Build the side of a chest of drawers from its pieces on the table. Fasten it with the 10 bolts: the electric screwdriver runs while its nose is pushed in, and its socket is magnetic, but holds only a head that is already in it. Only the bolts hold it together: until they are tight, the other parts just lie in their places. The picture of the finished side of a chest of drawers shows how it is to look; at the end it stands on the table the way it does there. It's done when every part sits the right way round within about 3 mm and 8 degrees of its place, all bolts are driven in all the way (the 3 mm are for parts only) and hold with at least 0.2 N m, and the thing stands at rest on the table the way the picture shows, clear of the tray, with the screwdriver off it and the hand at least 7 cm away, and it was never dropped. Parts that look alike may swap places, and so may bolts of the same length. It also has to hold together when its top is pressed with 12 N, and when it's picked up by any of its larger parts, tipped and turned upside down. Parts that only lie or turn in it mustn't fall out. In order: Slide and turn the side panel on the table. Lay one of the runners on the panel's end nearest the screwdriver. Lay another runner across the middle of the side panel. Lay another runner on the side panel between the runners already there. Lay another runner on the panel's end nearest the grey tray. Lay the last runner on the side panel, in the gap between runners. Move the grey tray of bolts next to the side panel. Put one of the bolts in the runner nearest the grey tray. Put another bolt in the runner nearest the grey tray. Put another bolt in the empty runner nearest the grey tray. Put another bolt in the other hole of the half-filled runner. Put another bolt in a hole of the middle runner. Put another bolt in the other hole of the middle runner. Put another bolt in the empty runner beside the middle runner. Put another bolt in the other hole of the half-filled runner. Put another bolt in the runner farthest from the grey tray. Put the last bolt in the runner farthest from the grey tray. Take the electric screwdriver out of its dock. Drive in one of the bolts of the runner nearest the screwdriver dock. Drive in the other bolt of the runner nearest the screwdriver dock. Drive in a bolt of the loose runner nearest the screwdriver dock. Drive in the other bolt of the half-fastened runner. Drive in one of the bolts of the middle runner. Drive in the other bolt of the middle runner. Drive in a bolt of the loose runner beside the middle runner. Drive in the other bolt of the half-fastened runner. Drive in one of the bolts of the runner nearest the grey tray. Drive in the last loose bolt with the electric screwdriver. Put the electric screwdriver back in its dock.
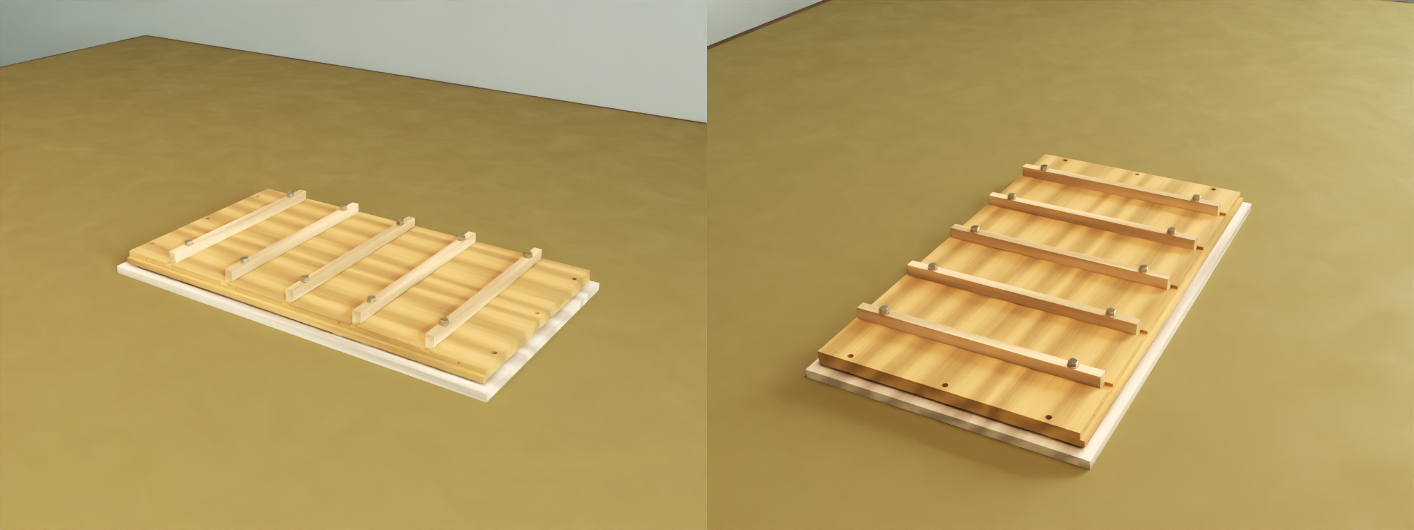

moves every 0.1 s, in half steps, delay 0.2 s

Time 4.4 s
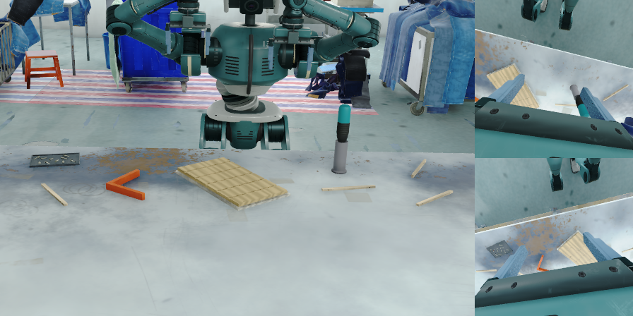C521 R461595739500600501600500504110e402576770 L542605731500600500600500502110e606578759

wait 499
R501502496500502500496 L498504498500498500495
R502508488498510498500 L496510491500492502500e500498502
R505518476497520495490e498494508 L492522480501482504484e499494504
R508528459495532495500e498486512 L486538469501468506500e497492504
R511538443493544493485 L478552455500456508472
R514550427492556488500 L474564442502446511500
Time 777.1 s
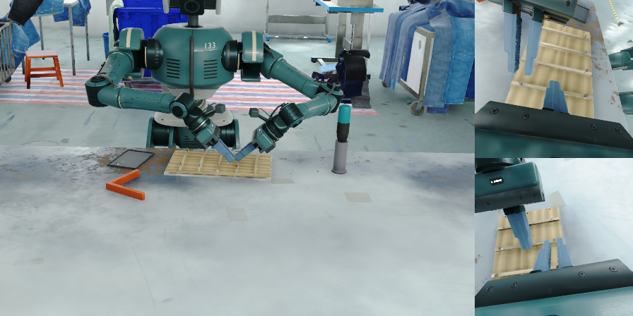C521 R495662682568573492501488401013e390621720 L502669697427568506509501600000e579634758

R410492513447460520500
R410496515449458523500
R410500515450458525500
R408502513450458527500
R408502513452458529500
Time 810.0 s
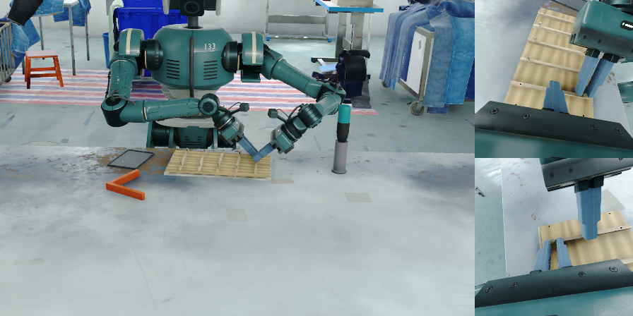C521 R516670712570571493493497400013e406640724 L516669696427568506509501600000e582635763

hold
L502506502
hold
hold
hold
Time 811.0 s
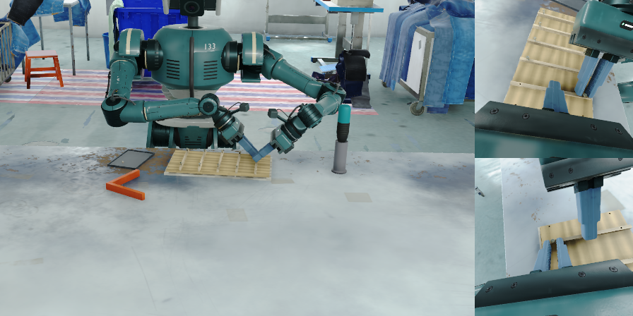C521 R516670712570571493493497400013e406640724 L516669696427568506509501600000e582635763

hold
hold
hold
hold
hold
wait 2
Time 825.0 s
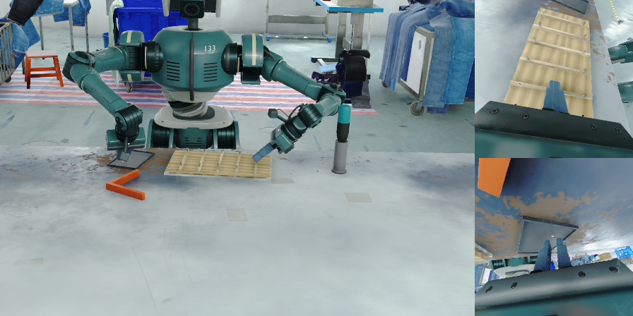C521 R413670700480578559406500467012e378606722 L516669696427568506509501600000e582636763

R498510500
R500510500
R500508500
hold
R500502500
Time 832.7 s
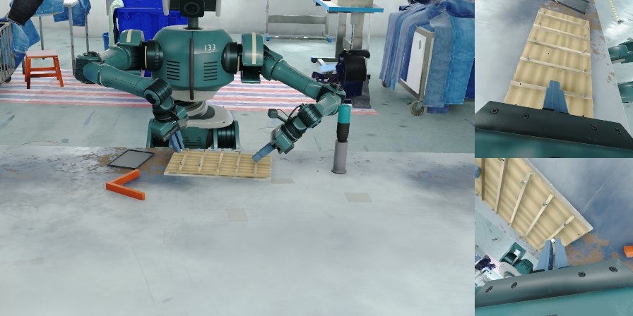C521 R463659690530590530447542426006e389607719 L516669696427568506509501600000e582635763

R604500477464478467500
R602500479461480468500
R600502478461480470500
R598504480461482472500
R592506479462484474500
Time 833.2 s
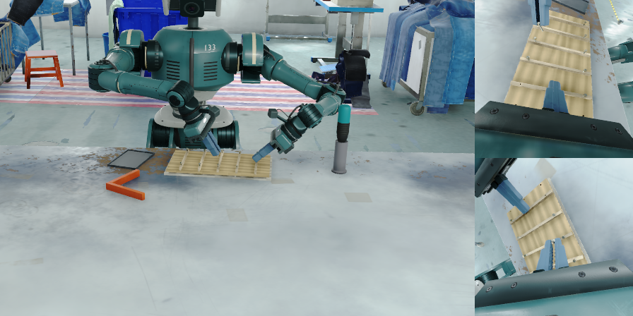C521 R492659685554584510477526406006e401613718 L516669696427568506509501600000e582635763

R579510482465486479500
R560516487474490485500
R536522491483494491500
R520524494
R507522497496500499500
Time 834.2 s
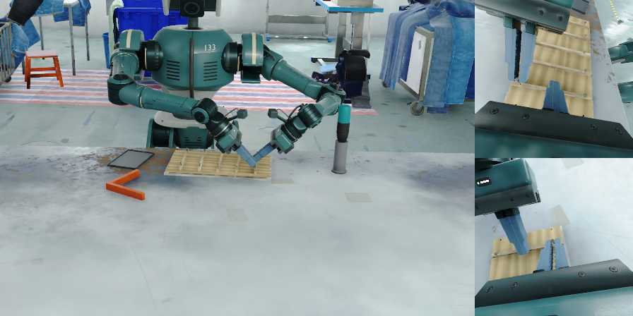C521 R514666680570571493493497400006e411622719 L516669696427568506509501600000e582635763

hold
R500500500
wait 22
R500502500
R502504502
hold
R500504500
R500506500
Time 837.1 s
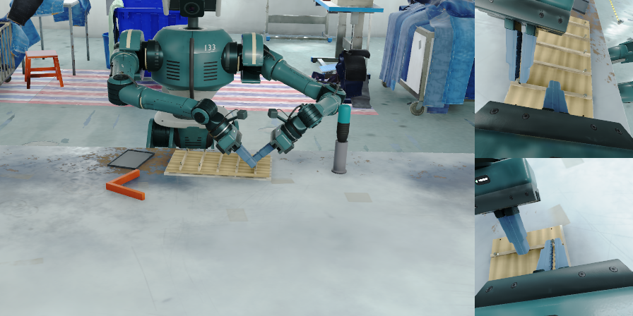C521 R514667680570571493493497400006e411622719 L516669696427568506509501600000e582635763

R500506500
R500506500
hold
R500504500
R500504500
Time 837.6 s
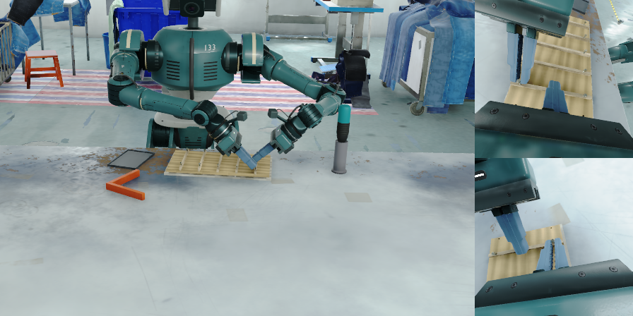C521 R514668680570571493493497400006e411622719 L516669696427568506509501600000e582635763

R500504500
R500504500
R500504500
R500506500
hold
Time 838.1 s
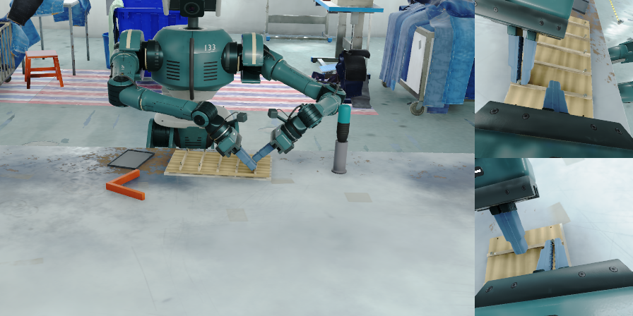C521 R514669680570571493493497400006e411623719 L516669696427568506509501600000e582635763

R500504500
R500504500
R500506500
hold
hold
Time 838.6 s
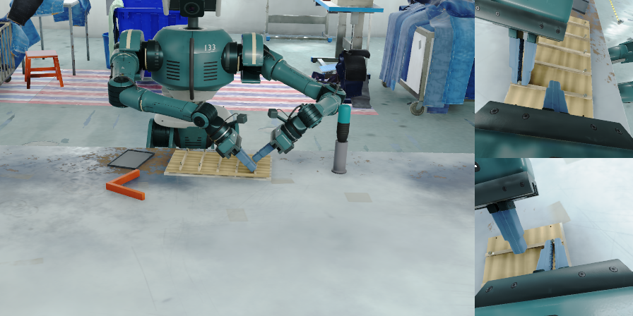C521 R514670680570571493493497400006e412624719 L516669696427568506509501600000e582635763

hold
hold
hold
Re502514502
hold
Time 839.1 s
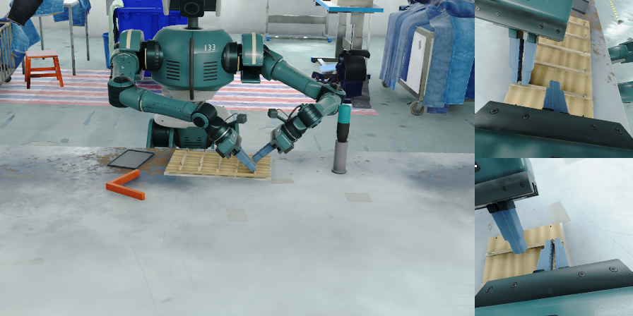C521 R514670680570571493494497400006e411624719 L516669696427568506509501600000e582635763

hold
hold
hold
hold
hold
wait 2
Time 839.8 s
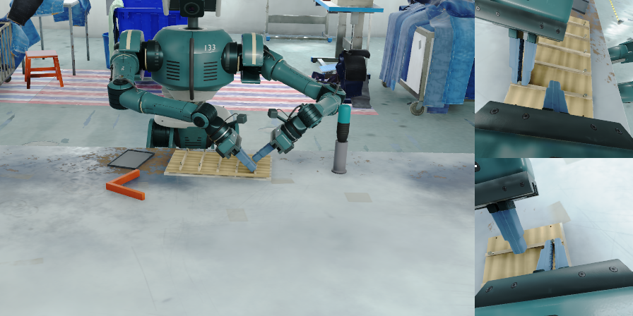C521 R514670680570571493493497400006e411625719 L516669696427568506509501600000e582636763

hold
hold
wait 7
R500504500502500500515
R500504500502500500507
R502502498500500500500
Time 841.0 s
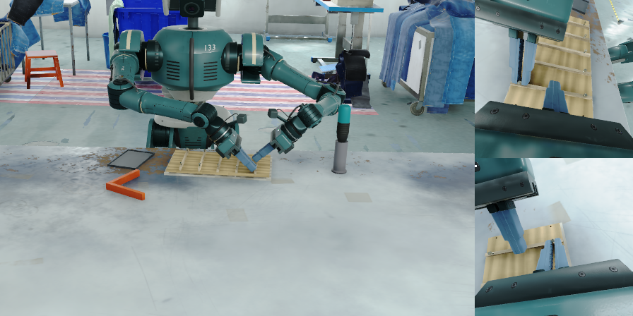C521 R514670680570571494493497400009e411625719 L516669696427568506509501600000e582636763

hold
hold
hold
hold
hold
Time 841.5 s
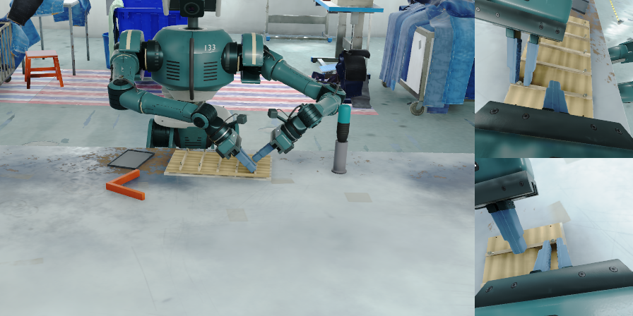C521 R514670680570571494494497400013e412625719 L516669696427568506509501600000e582636763

hold
hold
hold
hold
hold
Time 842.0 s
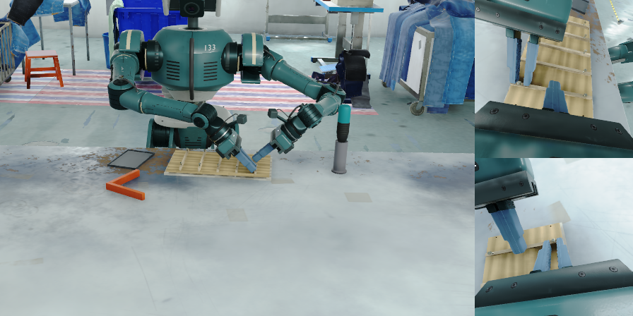C521 R514670680570571494494497400013e412625719 L516669696427568506509501600000e582636763

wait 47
R500502500
hold
hold
hold
hold
hold
hold
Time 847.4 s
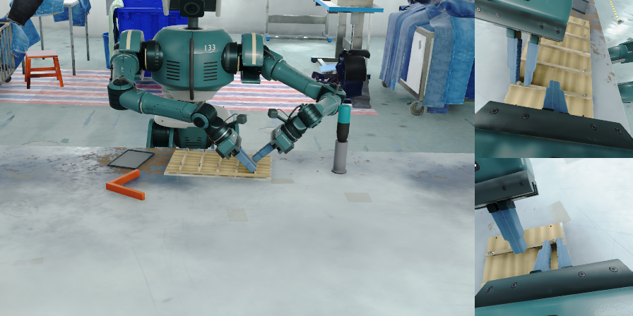C521 R514670680570571494494497400013e411625719 L516669696427568506509501600000e582636763

hold
hold
hold
hold
hold
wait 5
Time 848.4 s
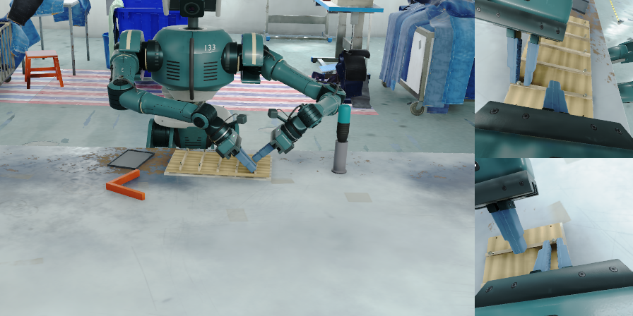C521 R514670680570571494493498400013e411626719 L516669696427568506509501600000e582636763

hold
hold
hold
hold
hold
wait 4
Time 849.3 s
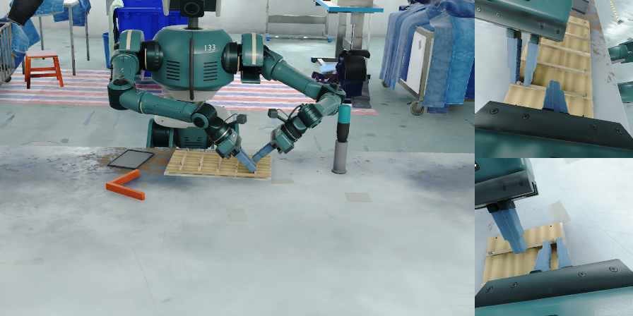C521 R514670680570571494493497400013e411626719 L516669696427568506509501600000e582636763

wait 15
R500496498 L500500502
R500490498 L502492500
R502482500 L502482500500498498500
R498474502 L506468499505494497514
R491466502500500502500 L516458499512488492508
R479462504501502504500 L527448499519478487515
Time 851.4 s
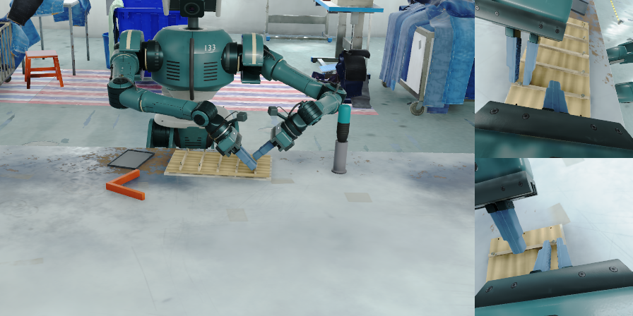C521 R514665680570571494493497400013e411623719 L517664696428569506506498600002e583634763

R464458507503504507500 L537438499526468481500
R449454513504504509500 L547432499531460475515
R436448514504504511500 L551428498534456474500
R428444517506504513500 L553426498534452474514
R421444519505504515500 L553422498532448473500
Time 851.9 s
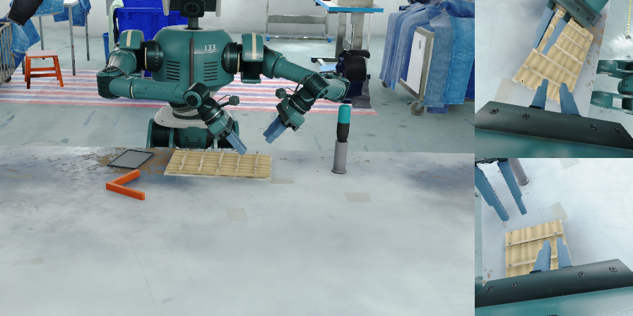C521 R502654683565576493490499400013e400614718 L527648696440580504473476593026e585624761

R421446519505506515500 L553424498530446473515
R423444520507506516500 L555424498527446475500
R423444520507504516500 L557426499525446474514e494442489
R423444520506504513500 L557430499521444474500e497430495
R423444518506506513500e455462522 L564440498519442473511e497428506
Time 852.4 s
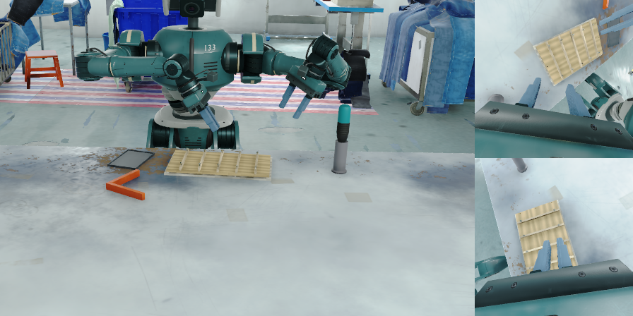C521 R481638688553585494485502401013e385600720 L543626696460592502426467558058e584610758

R421446519505506515500 L574454498517440475500e498434512
R423444520507504516500e464472528 L584466498513442476506e497446516
R423436520505504515500 L592472497509440475500e497450518
R423444520505506515500 L592486497507442475500e501456518
R419456519505506515500 L593498495505446476500e501462518
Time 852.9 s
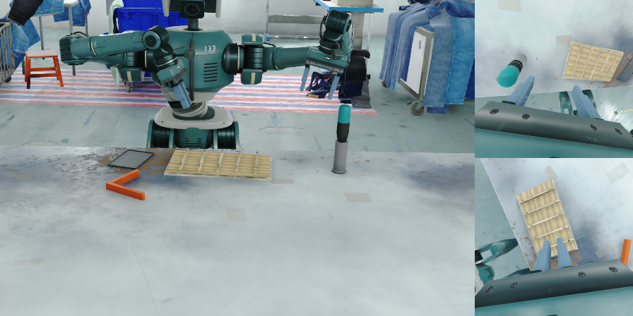C521 R459622693541591495479504402013e373591727 L564614695482598500402482503075e584593761

R417468519505506515500 L578506497502456480500
R412480522503506515500 L559510499501466484500e500490508
R408490523503506515500 L535512499502478490504
R406498523503506515500 L516510499501490494500
R402500522503506515500 L506510499
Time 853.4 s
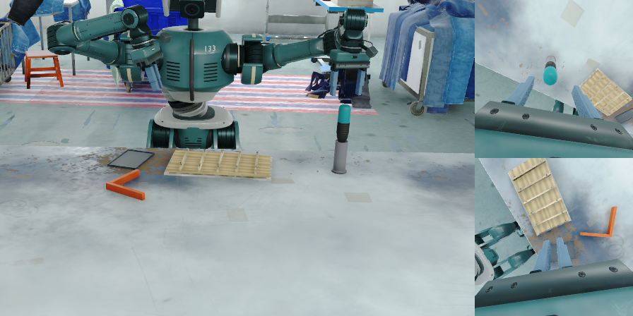C521 R436614699528596496473504404013e360586736 L582615695498600499406498465075e584588764

R402498524503506515500 L500506500500500500500
R404498524503506515500 L498500500500500500497
R402500524503506515500e456504547 L500500500
R402502524503506515500 L500500500
R404500524503506515500
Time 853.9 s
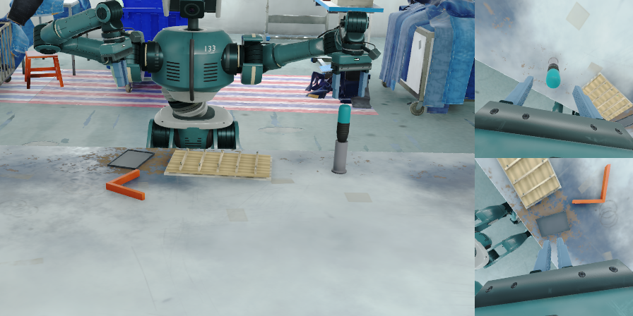C521 R409614706514599497466502406013e346589748 L583616695500600500407499463076e584588764

R410500522503506515500
R423500520504506513500e474502542
R440502515502504511500
R462500509501502506500
R479500504501502504500
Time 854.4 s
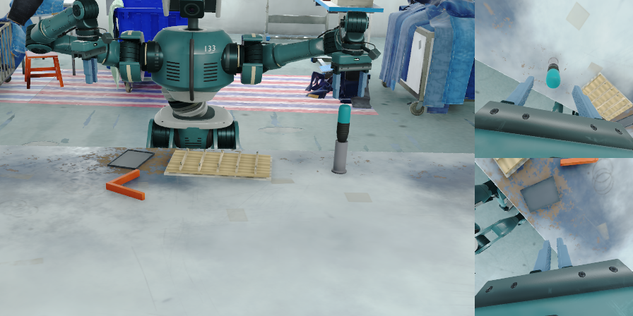C521 R386614712502600499461500408013e337591760 L583616695500600499407499464076e584588764

R491500502
hold
hold
hold
hold
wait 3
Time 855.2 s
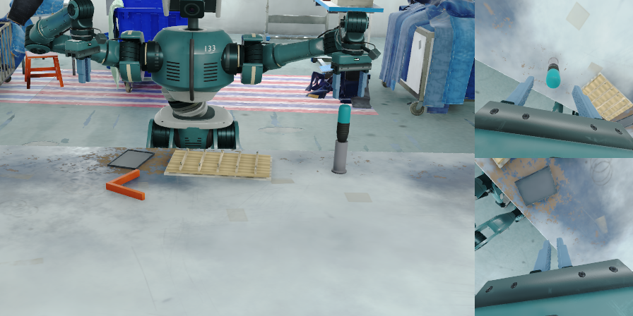C521 R383614712500600500461500408013e337592761 L583616695500600499407499464076e584588764

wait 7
L500504502
L497512504
L495524507498500500503
L494538511
L496550511500500500490
L497562507
L497566504500500500482
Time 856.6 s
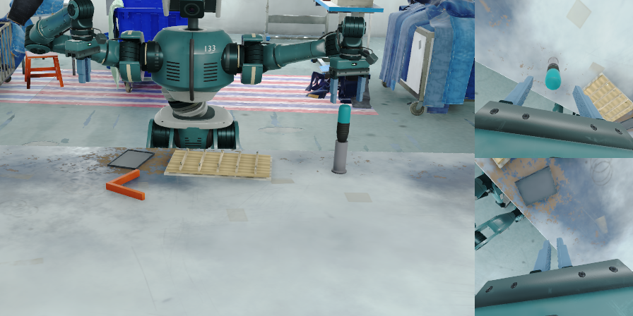C521 R383614712500600500461500408013e337592761 L582623697500600499407499463079e587592768

L500564502
L502552500500500502497
L500542500
L500530500
L500518500
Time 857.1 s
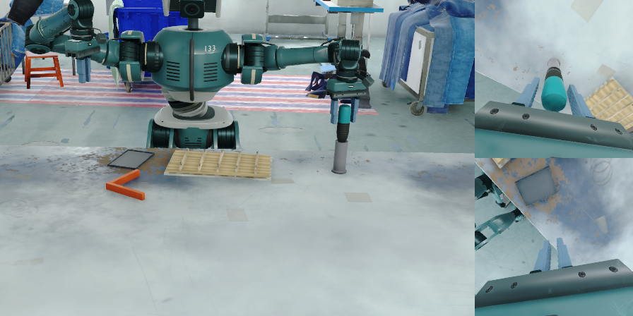C521 R383614712500600500461500408013e337592761 L582639697499600499407499463056e590598771

L500510500
hold
hold
hold
hold
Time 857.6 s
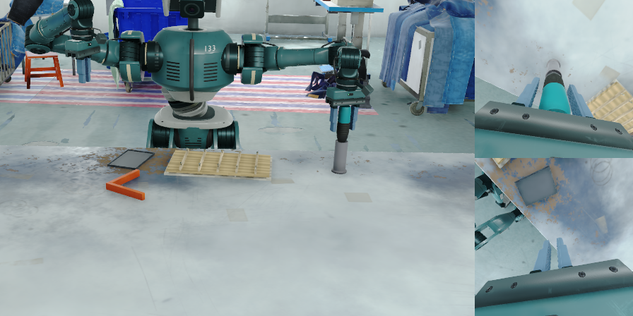C521 R383614712500600500461500408013e337592761 L582643697499600499407499463056e590599771

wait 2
L500500500500500500460
L500500500500500500460
L500500500500500500460
L500500500500500500460
L500500500500500500490
L500500500500500500490
L500500500500500500490
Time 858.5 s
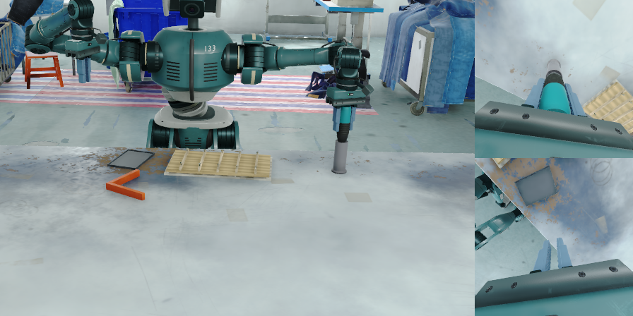C521 R383614712500600500461500408013e337592761 L582643697499600499407499463037e590599771

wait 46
R502502498 L498498500
R513504498500498498500 L498488500
R527510497499498496503e505492495 L498472498
R550518493498496491500 L500444500
R571524491498496487496 L500420500
R583530490499494485500 L500408500e486464487
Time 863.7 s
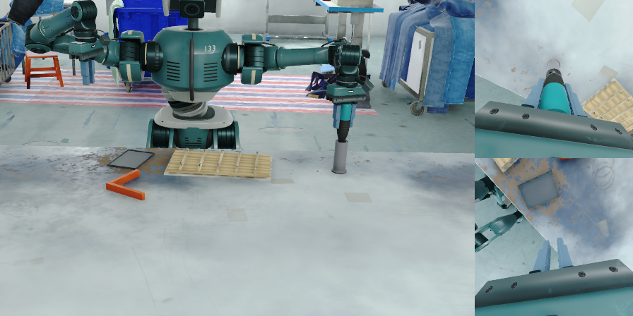C521 R390616711504600499462500407016e338591759 L582637697499600499407499463037e589597770

R590530489497494483497 L498410500
R592530489497494483500 L485418503500498500500
R592532489497492483500e527500464 L468434508500496500500
R592532489497492481500 L444460514500492498500
R592530489497494481500 L425482518500488498500e499484506
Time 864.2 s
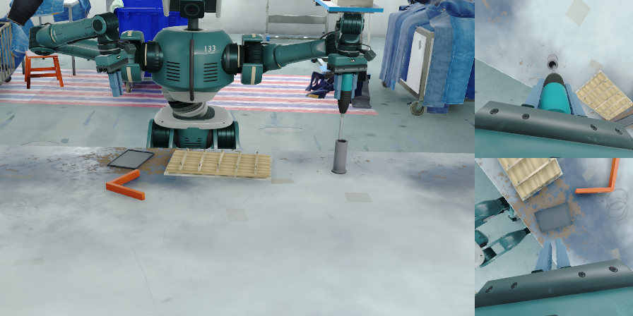C521 R414625708518598498469504405010e345591749 L578615698499600499408499462037e585589767

R594530489497494483503 L415500520500488500500
R592530489497494483503 L414512522500486502500
R592532487495494483495 L412522522500486502500e498498502
R590530487495494483494 L412526522500486500500
R590528489495494483500 L410526522500486500500
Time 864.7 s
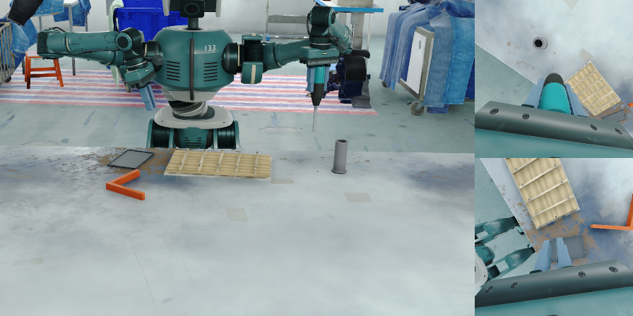C521 R440634705534594498475506403006e355593737 L556616704500600498413499451037e585587767

R594528487495494483500e548512462 L411526520500486502500
R592528489495494483500 L412524522502486502500
R592528489495494483495 L414518524502488502500
R592530487495494483500 L418512523500488500500
R592530487493496482500 L431506521500490500500
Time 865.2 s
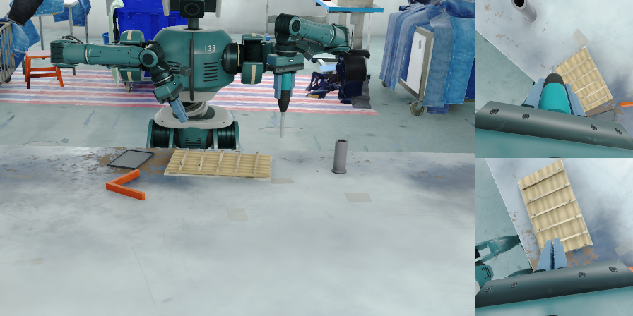C521 R465642703548588497482507402000e369598727 L531622710500600499420499440037e582585763

R592530487493496482500 L448510517500494502500
R592530487493494484500 L466518508500496502500
R592530487493494484500 L479524502
R592530487493496482500e566528484 L485526501e495500495
R592528487493496482500 L491520502
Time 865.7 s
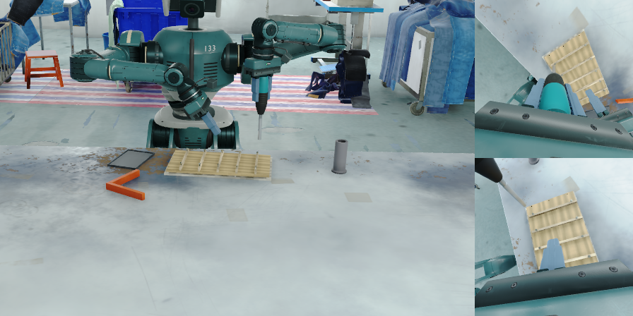C521 R491651700561579496489504401000e386607720 L518627713500600499424499436037e578583758

R590528487493496484500 L494512501
R582528487495496485500
R569528489494496487500 L498500500
R547528491496498491500
R526530493497500495500
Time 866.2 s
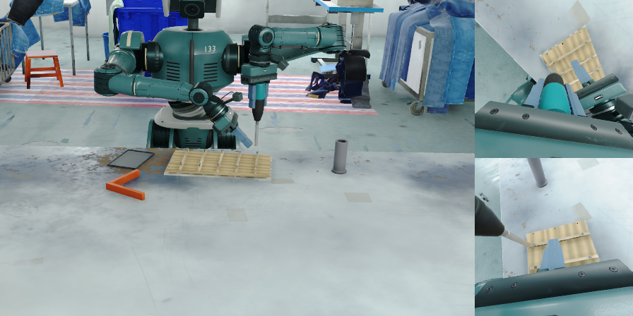C521 R516659697573568496494500400000e404616718 L517631713500600499423499436037e578584757

R509528496 L500498500
R502526498
R500518498
R500512500
R498506500
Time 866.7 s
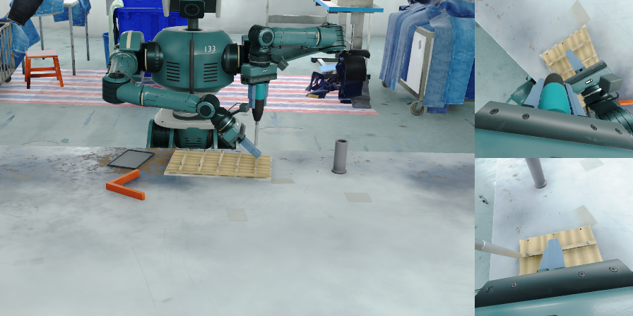C521 R518666696574568495494500400000e407621718 L517631713499600499423499436037e578584757

hold
hold
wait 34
R500504500
R500506500
R500508500
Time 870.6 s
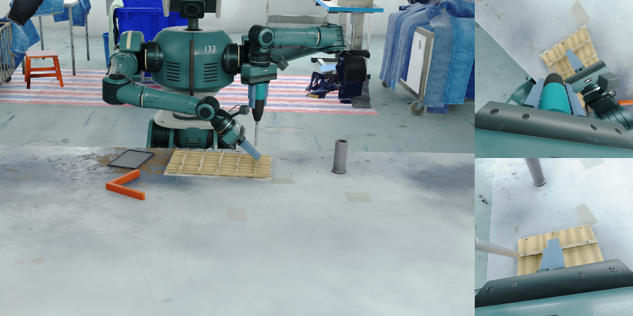C521 R518666696574568495493500400000e407621718 L517631713499600499423499436037e578584757

R500506500
R500508500
R500508500
R500510502
hold
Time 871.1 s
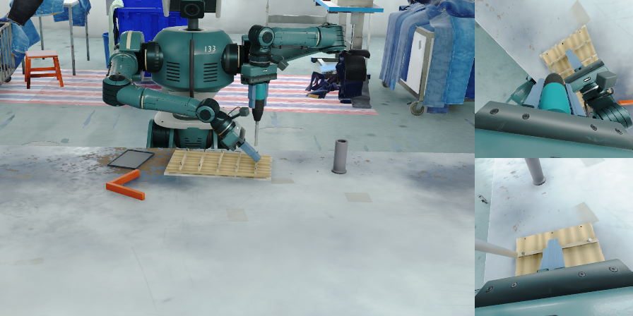C521 R518668696574567495493499400000e407622718 L517631714499600499423499436037e578584757

R498510500
hold
hold
hold
hold
